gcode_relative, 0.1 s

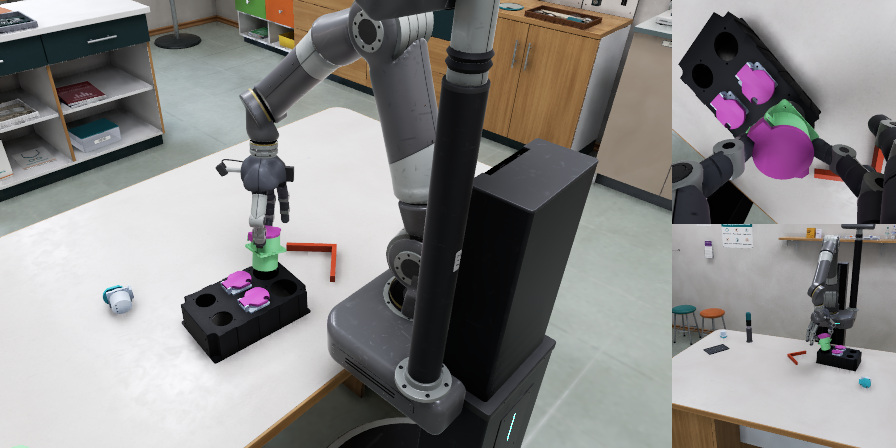R 457 55 177, -12 17 -98, 61 -76 -21, 55, tips 0 -41 175, 30 95 176, 0 38 178, -30 94 176. Base. Camera -377 686 915, 57 -59 -57, -71 -70 1

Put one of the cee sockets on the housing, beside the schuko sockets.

G91 G1 X0.1 Y0.0 Z-3.2 A0.0 B0.0 C0.0 S40.3
